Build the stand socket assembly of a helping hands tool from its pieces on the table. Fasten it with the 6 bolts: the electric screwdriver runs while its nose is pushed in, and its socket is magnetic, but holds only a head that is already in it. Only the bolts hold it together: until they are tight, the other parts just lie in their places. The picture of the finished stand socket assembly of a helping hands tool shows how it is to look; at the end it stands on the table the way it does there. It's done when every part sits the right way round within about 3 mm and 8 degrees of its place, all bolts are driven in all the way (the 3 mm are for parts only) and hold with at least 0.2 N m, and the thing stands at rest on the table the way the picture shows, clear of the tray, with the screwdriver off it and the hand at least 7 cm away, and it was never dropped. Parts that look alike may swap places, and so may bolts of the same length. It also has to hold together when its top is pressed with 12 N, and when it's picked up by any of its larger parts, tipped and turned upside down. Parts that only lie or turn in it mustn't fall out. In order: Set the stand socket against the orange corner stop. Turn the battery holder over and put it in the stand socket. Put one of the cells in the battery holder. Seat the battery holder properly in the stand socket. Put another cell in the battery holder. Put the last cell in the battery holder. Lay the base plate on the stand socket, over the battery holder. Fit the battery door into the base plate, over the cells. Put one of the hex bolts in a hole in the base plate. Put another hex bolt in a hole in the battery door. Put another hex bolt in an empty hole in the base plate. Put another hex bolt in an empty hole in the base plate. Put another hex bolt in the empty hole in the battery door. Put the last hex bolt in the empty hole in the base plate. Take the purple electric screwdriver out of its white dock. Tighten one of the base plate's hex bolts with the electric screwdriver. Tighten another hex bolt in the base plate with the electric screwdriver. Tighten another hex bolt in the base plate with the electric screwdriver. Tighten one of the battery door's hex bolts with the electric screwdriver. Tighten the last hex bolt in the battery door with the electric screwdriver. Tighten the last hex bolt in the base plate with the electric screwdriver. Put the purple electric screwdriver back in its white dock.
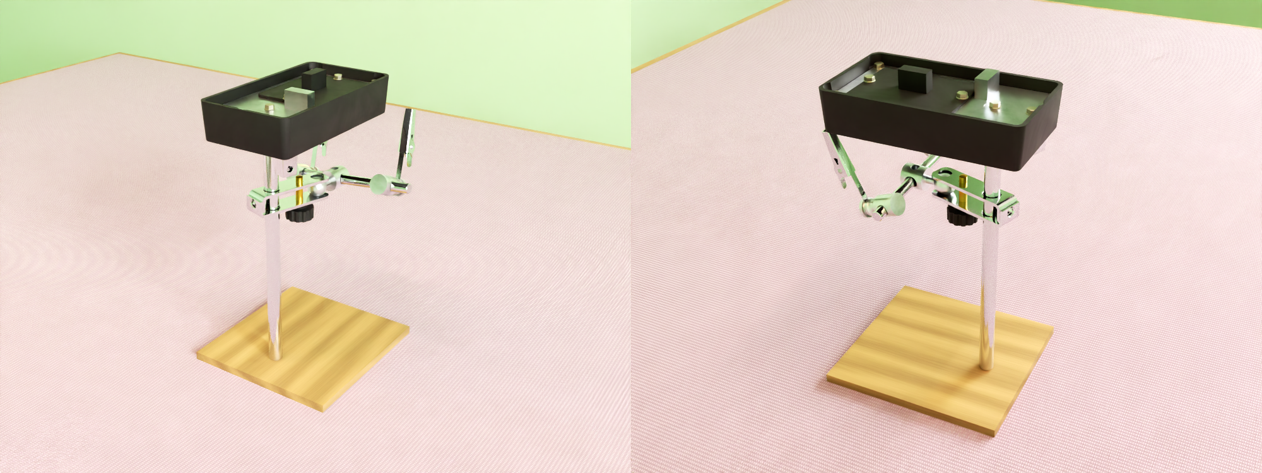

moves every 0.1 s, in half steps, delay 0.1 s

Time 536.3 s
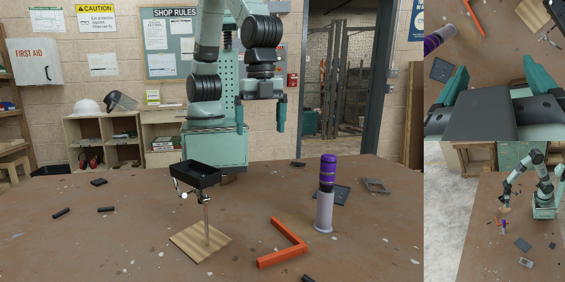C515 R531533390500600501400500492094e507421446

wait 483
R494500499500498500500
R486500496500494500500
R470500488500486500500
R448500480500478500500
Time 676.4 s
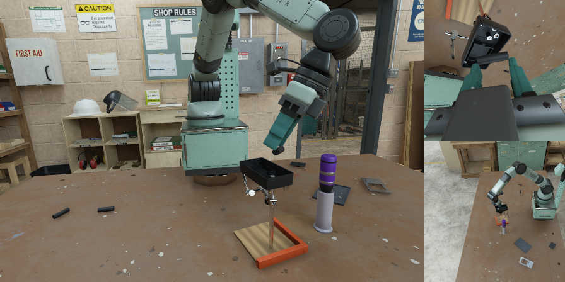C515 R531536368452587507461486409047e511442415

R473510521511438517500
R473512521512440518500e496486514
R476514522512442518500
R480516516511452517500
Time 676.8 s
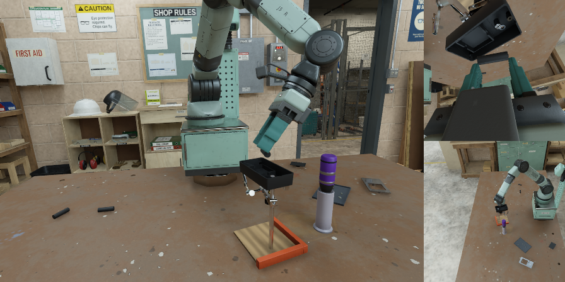C515 R525539372442581489507492401047e511438419

R484518513510462512500
R488518510508474509500
R492516509505482506500
R498514504
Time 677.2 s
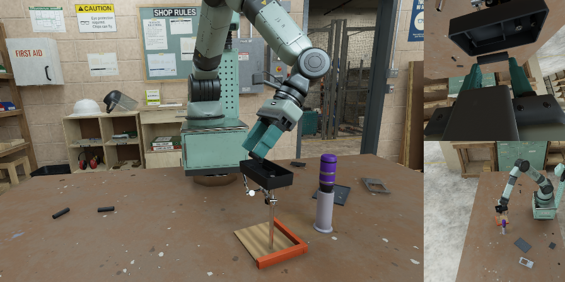C515 R522542375439577479532500405047e511438419

R500510500500496500500
hold
R500500500500500500500
hold
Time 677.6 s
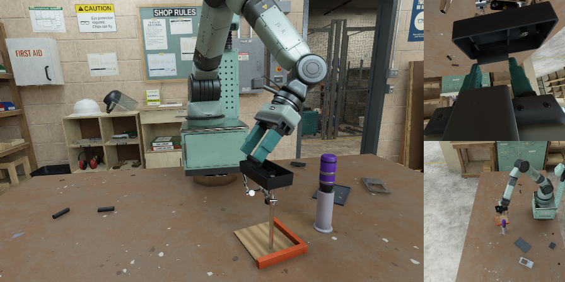C515 R522544375440577478535500406047e512438419

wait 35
R500502500497500500500
R501504502493500498500
R503510500489500496500
R503514500488498494500
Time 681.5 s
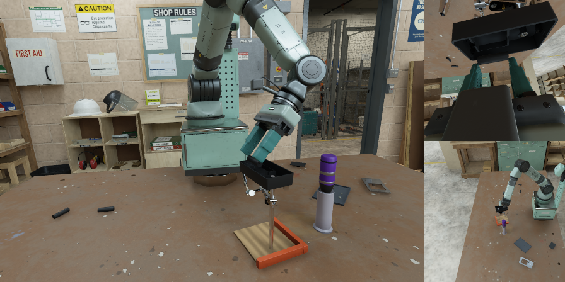C515 R522544375440576475535497406047e512438419

R501512502492498496500
R501508502496500498500
hold
R500502500
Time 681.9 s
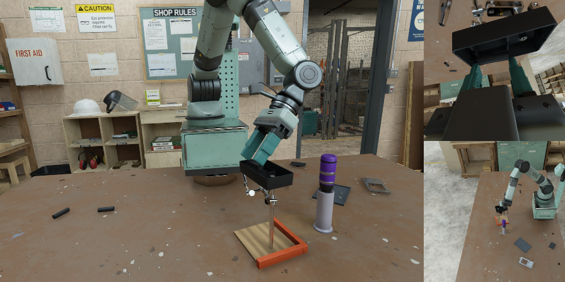C515 R523547375442576471535491407047e513438419

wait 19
R498500504
R498502507501500502500
R500504503504500502500
R500506500508500504500
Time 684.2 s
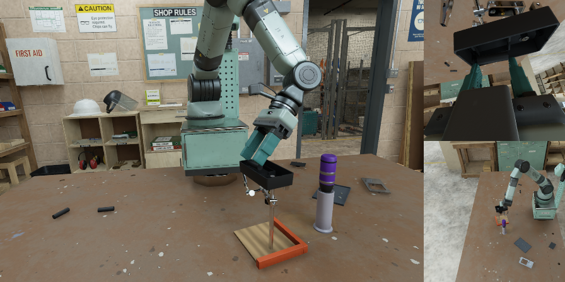C515 R522547376442576472535492407047e513438419

R502506499511500504500
R502506499510500502500
R500506497507500502500
R500504497
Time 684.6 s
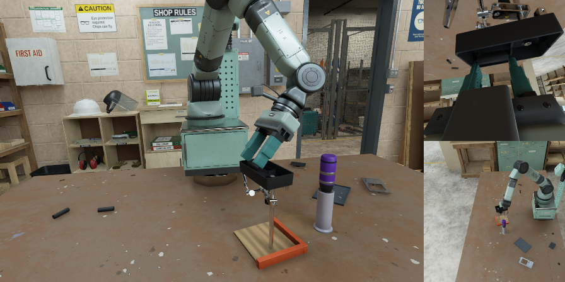C515 R522548376440577477535499406047e513441417

R500506497
R502508499
R500500500
hold
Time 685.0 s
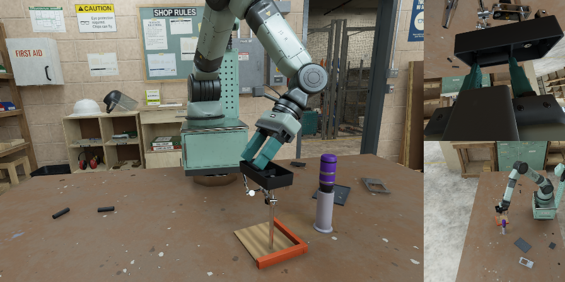C515 R522548375439576478535501406047e514441417

hold
hold
hold
hold
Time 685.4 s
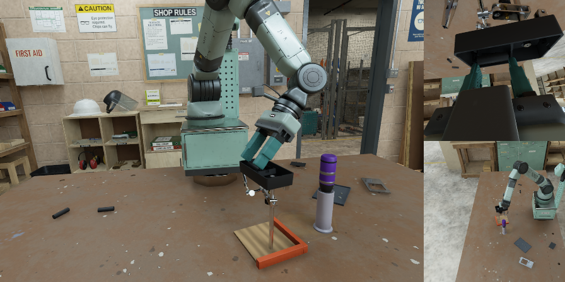C515 R522548375440576477535500406047e514441417

hold
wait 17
R500498500496500498500
R500496500492500496500
R500494500489500496500
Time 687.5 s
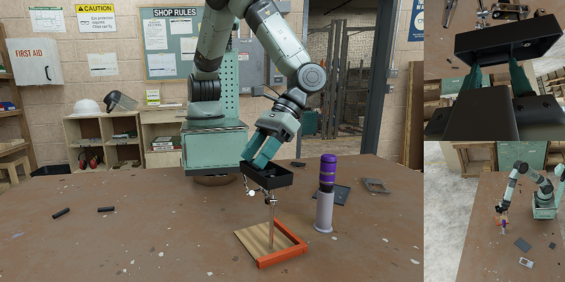C515 R522548376440577476535498406047e513440417

R500494500489500496500
R498496501
hold
hold
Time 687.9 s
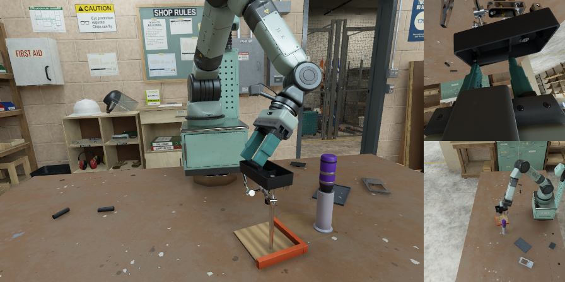C515 R522547376442576472535492407047e513438419

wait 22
R500500503
R498502504
R500504503504500502500
R500506500508500504500
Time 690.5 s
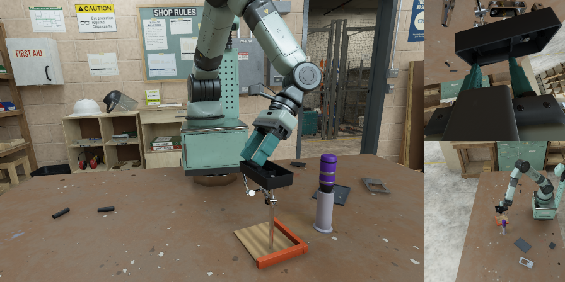C515 R522547376442576472535493407047e513438419

R500506497511500504500
R500506497510500502500
R502506499507500502500
R502506499
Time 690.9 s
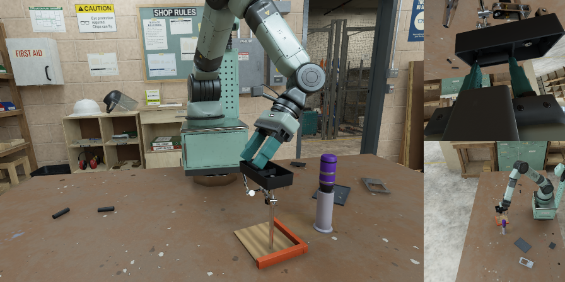C515 R522548376440577477535500406047e513440417

R500500500
hold
hold
hold
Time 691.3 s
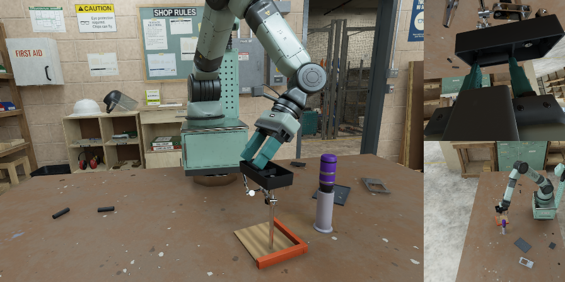C515 R522548376440577478535500406047e514440417

hold
hold
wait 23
R500498500496500498500
R500494500490500498500
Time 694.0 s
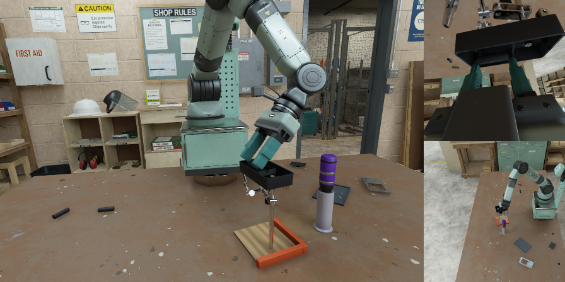C515 R522548376440577477535500406047e513440417

R500492500489500496500
R502494499489500496500
hold
hold
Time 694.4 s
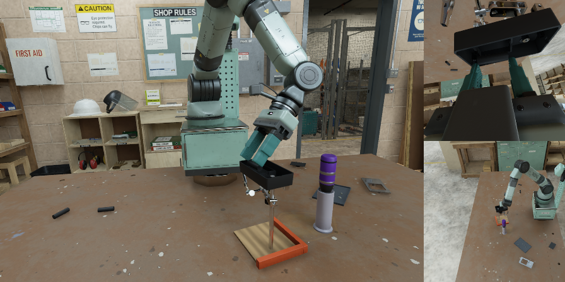C515 R522547376442576472535492407047e514438419

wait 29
R498500501
hold
R498502501503500500500
R500504500507500502500
R500506500508500504500
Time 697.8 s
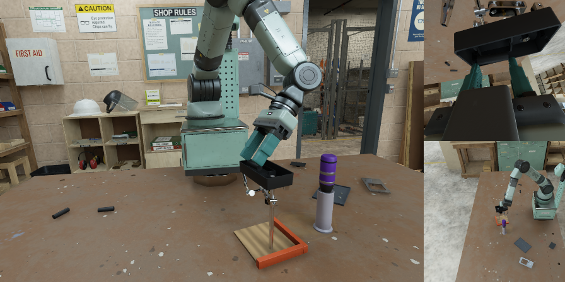C515 R522547376441576473535494407047e513439419

R502506499511500504500
R502506499
R499506498504500502500
R500506500
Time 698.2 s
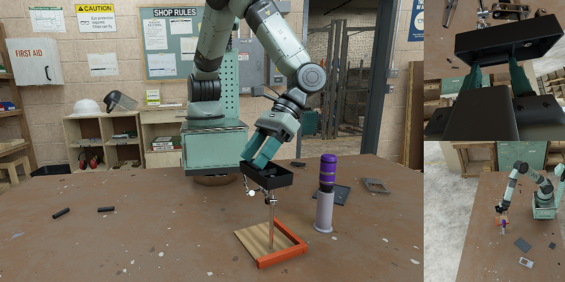C515 R522548376440576477535500406047e514440417

R500500500
hold
hold
hold
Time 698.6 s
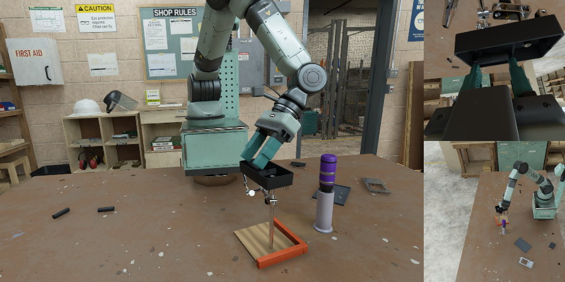C515 R522548376440576477535500406047e514440417

hold
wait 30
R498500501
R498496501496500498500
R500494500491500495500
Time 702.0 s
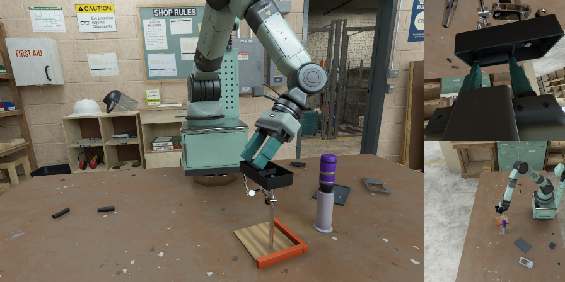C515 R522548376440576477535500406047e514440418

R502494499488500494500
R502494499490500498500
R500496500494500499500
hold
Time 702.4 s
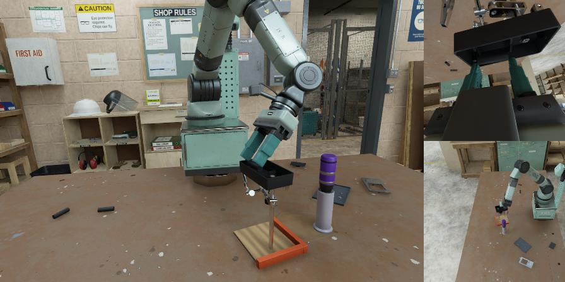C515 R522547376442576472535492407047e514438420

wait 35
R498500501
R498500504
R498502504503500500500
R500506503507500502500
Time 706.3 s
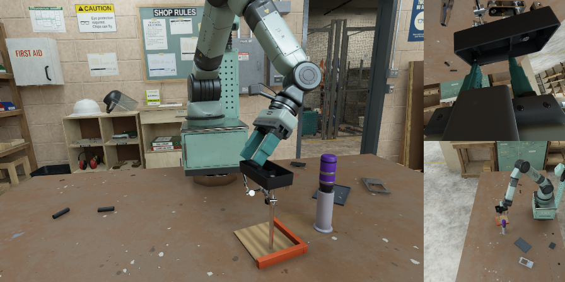C515 R522547376442576471535492407047e514438420

R500506500510500502500
R500506497511500504500
R502506496508500504500
R502506496
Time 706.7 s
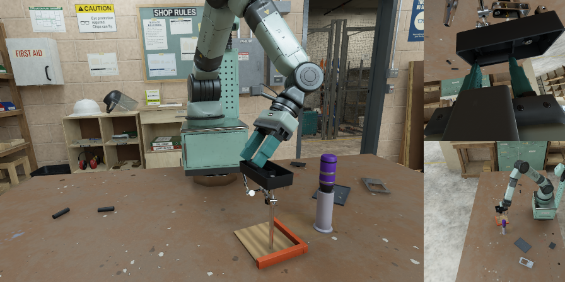C515 R522548376440577477535499406047e514440417

R503506497
R500500500
hold
hold
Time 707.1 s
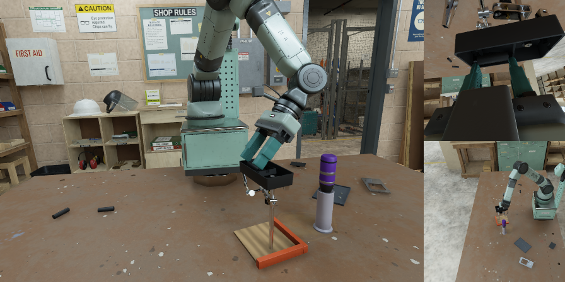C515 R522548376440576477535500406047e514440417

hold
hold
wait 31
R500496500496500498500
R500494500492500496500
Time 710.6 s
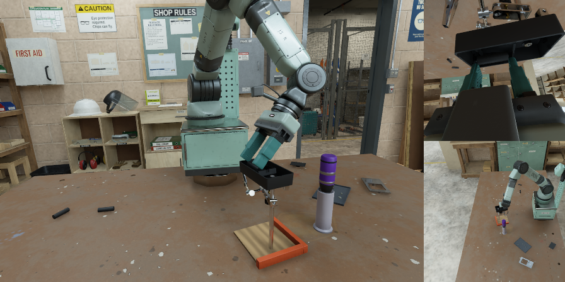C515 R522548376440576477535500406047e514440418

R502494499489500496500
R502494499490500498500
R500496500493500498500
hold
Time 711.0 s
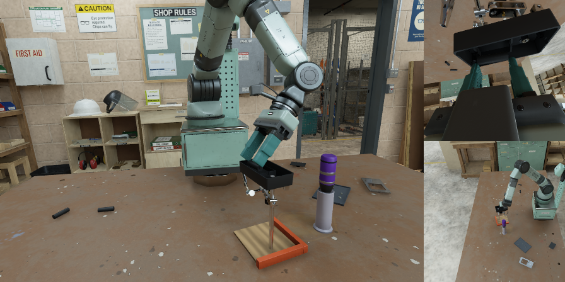C515 R522547376442576472535492407047e514438420

hold
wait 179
R500500497
R501500494
R501502494
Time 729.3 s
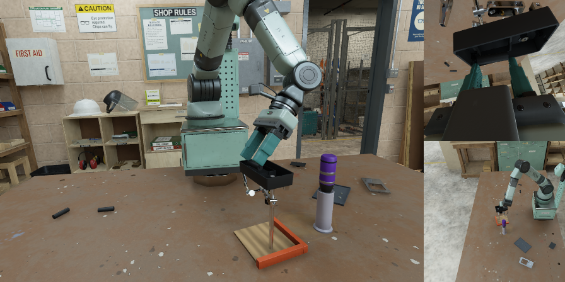C515 R522547375442576471535491407047e514438420

R500504497
R502506499
hold
R500502500
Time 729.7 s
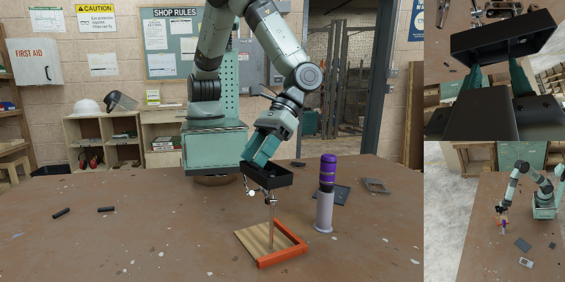C515 R522548375442576471535492407047e514439419

hold
hold
hold
hold
hold
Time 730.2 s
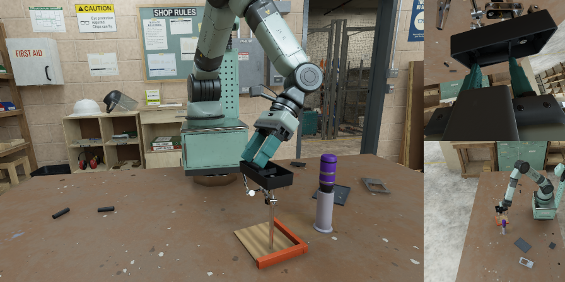C515 R522548375442576471535492407047e514439419

hold
hold
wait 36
R498502501
R500504503
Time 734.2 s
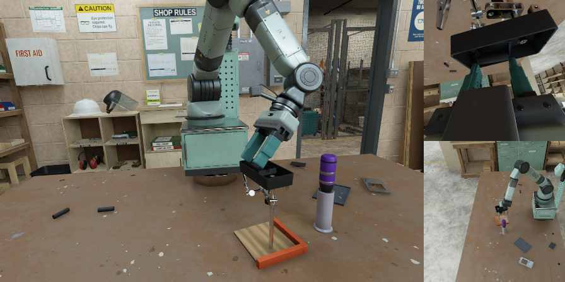C515 R522548375442576471535492407047e514439419

R498506501503500500500
R500508500507500502500
R500500500499500498500
hold
